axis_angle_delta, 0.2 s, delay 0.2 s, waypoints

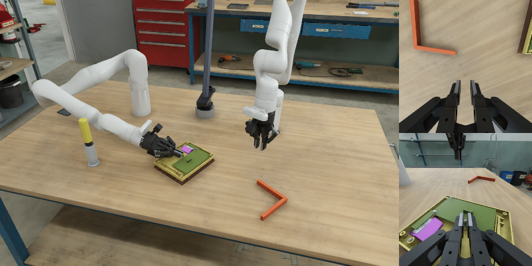R 422 -9 60, 4 97 -26, 100 -4 1, 6. L 401 312 150, 2 0 -100, -44 -90 -1, 18. Camera 1351 345 812, -80 -22 -55, -26 96 -1

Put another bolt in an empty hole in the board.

right position: 0.0 0.2 -0.2; rotation: -0.48 0.85 -0.23 0.6; gripper: 0.0
left position: 0.0 0.0 0.0; rotation: -0.81 0.57 0.11 0.2
